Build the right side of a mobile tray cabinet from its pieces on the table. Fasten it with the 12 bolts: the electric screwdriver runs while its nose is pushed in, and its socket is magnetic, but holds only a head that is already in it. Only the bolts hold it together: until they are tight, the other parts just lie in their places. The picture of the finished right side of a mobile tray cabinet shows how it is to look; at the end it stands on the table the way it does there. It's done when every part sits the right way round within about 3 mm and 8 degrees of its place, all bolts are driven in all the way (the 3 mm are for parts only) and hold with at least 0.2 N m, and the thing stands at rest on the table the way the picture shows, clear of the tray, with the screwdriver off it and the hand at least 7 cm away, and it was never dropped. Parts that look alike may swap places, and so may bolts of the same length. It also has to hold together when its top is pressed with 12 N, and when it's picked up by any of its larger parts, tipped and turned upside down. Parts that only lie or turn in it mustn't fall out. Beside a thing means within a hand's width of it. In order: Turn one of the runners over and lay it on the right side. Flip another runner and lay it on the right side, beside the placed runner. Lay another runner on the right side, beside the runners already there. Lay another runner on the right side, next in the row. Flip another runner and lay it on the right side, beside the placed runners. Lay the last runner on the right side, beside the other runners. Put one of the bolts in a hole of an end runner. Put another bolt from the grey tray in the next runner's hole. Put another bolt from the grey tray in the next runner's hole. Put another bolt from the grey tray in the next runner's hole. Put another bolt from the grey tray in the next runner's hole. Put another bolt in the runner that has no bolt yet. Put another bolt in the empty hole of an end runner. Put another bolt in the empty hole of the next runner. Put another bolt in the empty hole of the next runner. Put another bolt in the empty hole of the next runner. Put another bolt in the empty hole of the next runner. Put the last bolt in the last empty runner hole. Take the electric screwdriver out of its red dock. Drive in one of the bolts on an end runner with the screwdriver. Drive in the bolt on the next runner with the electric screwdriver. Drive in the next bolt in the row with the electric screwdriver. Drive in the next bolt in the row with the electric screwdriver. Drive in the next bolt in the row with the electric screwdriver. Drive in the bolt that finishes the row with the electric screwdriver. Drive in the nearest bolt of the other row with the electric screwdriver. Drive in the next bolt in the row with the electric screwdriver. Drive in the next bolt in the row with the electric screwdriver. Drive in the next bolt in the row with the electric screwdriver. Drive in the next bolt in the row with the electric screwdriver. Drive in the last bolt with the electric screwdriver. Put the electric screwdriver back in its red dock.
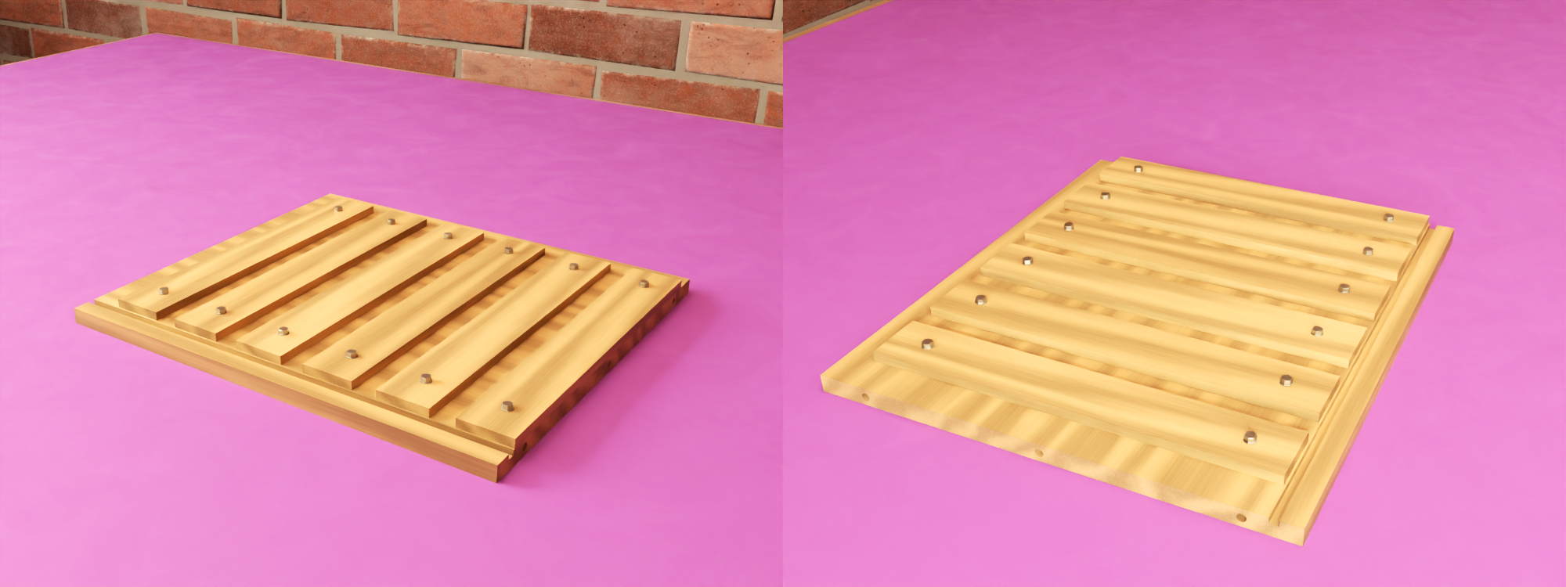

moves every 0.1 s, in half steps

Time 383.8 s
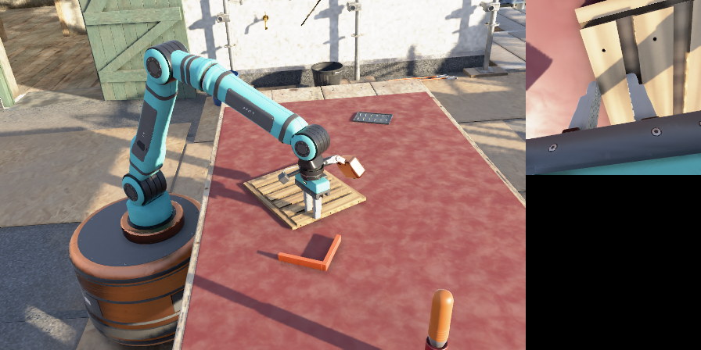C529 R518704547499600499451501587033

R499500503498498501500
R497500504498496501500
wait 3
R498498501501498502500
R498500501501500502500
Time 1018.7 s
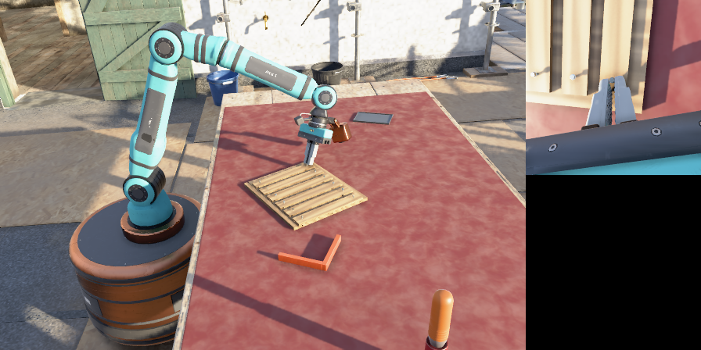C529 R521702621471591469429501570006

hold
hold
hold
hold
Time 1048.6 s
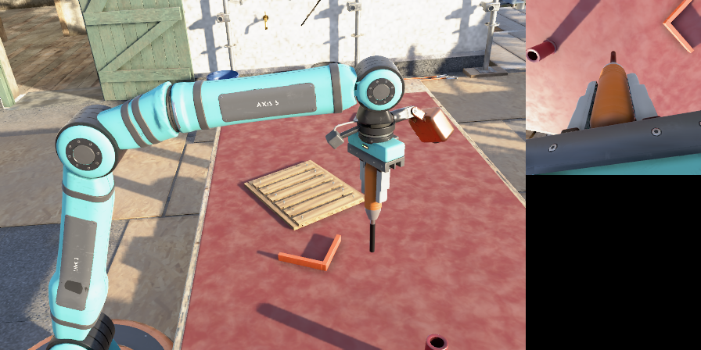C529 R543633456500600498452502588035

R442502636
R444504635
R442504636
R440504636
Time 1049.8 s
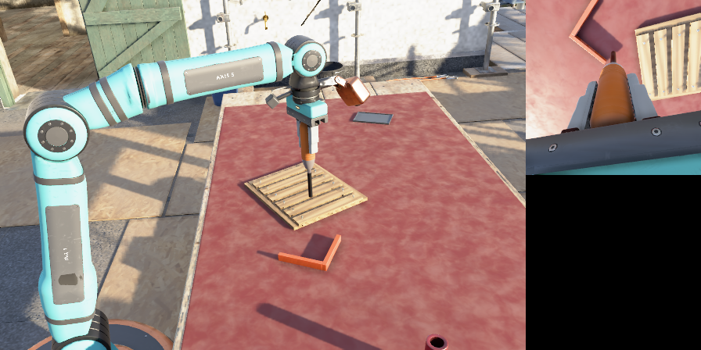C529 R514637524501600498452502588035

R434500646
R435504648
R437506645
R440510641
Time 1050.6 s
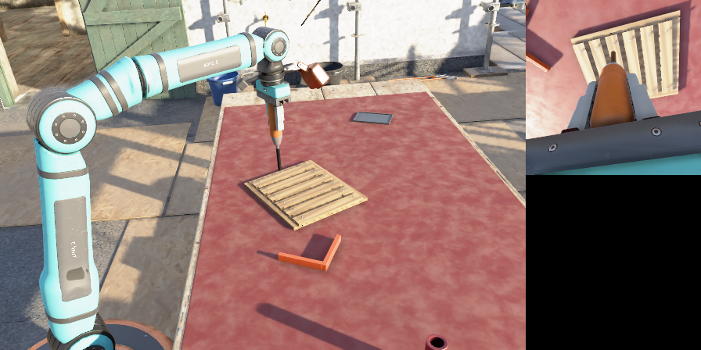C529 R495640567501600498452502588035

R476496552
R487496529
R494494514
hold
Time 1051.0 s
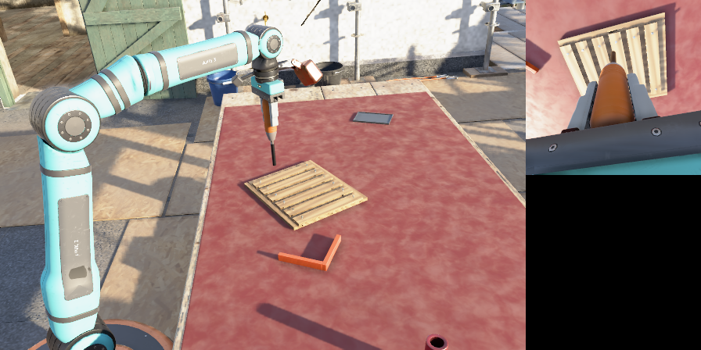C529 R492640574501600499452501588035

hold
hold
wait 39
R498496496
R503502487
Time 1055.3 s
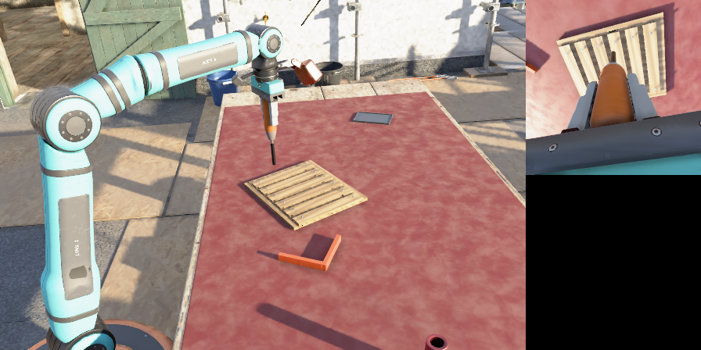C529 R492640575501600499452501588035

R511510477
R526524454
R540538431
R552550412
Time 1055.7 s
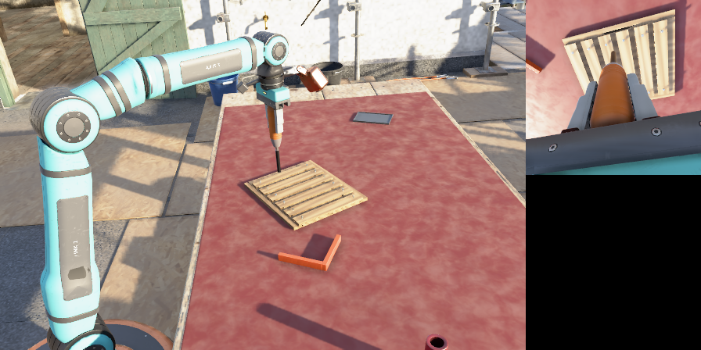C529 R497645568501600499452501588035

R557558403
R558560400
R556560401
R552560407
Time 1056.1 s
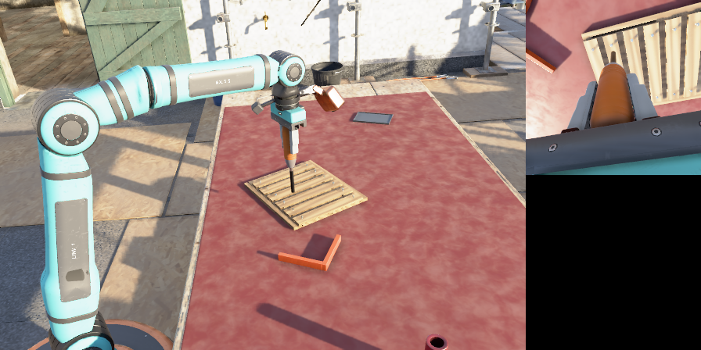C529 R506655553500600499452501588035

R545560415
R533550437
R520534459
R507516479
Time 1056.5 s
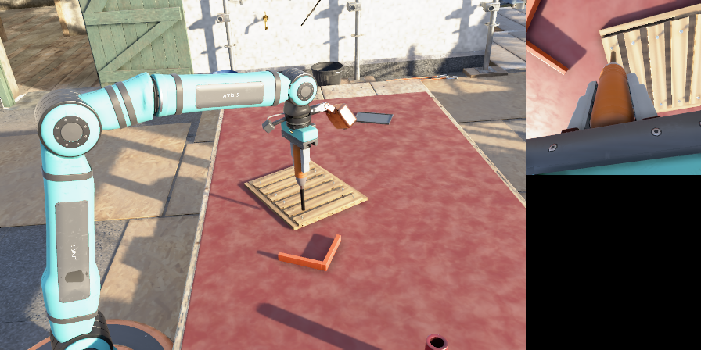C529 R511663543500600499452501587035

R500506491
hold
hold
R499496498
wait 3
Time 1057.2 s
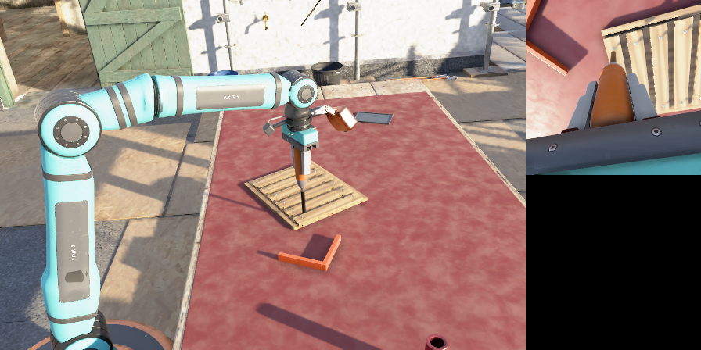C529 R512664543501600499452501587035

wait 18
R495498498
R489504496
R487510495
R489512496
R492510497
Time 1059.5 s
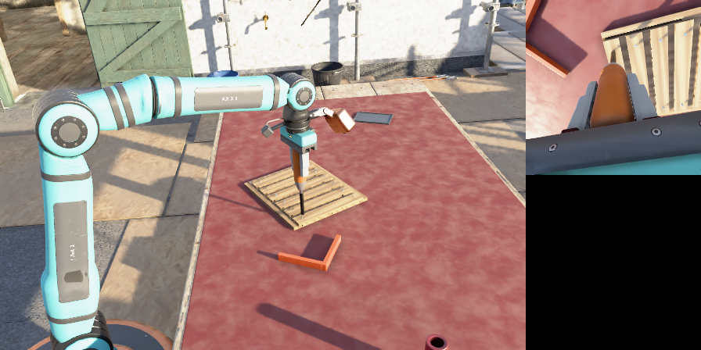C529 R510665542501600499452501587035

R495508498
R496504497
R497502499
R497502499
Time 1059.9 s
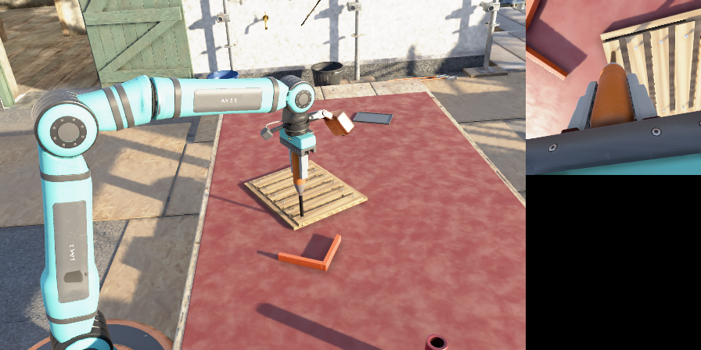C529 R510667542501600499451501587035

hold
R499502498
R499502498
hold
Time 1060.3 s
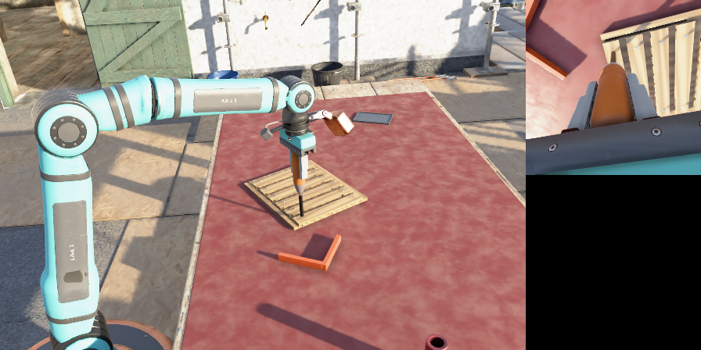C529 R510667542501600499452501587035

hold
hold
hold
hold
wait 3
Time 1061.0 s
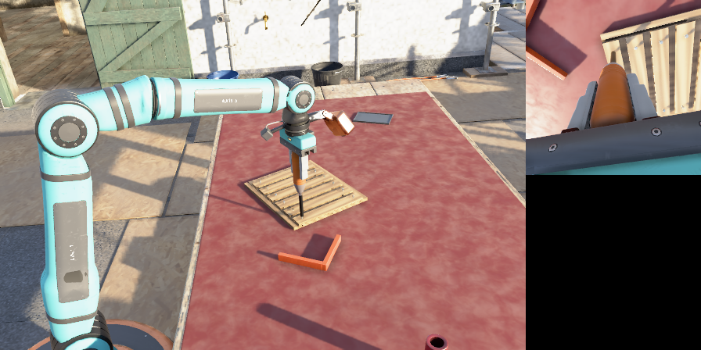C529 R510667542501600499452501587035

R499502498
R499506498
hold
R497506499
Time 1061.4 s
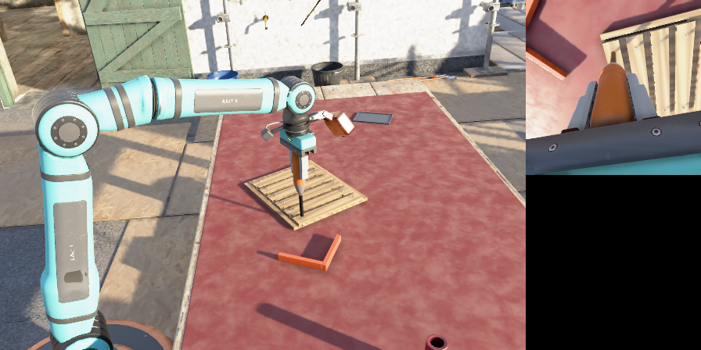C529 R510667542500600499451501587035

R497506499
R497508499
hold
R497506499
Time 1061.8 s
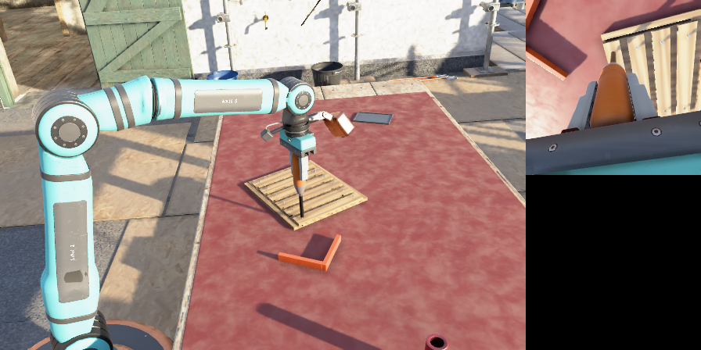C529 R510668542501600498452502587035

R497506499
R497508499
hold
R499508498
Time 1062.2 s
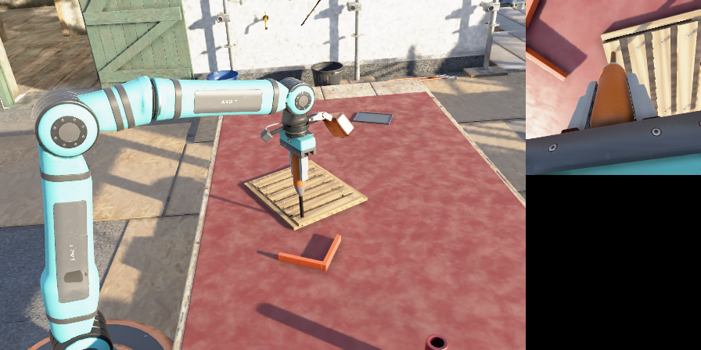C529 R510668542501600498452502587035

hold
hold
hold
hold
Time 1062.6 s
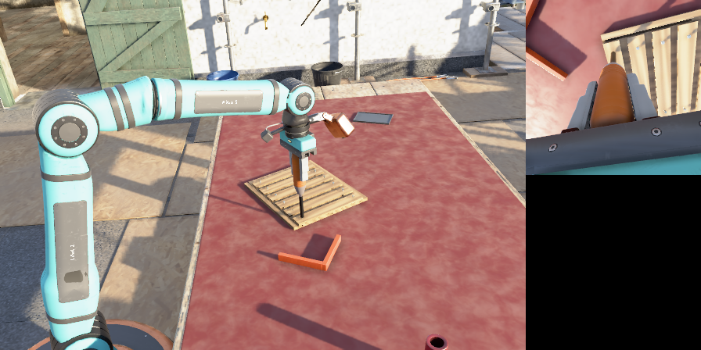C529 R510669542501600498452502587035

hold
hold
hold
hold
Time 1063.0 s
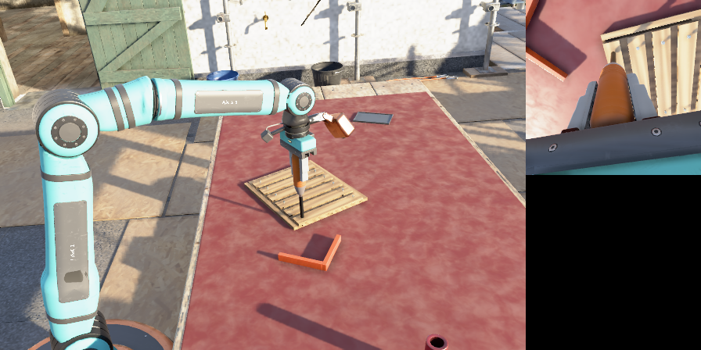C529 R510669542501600498452502587035

hold
hold
R497506499
hold
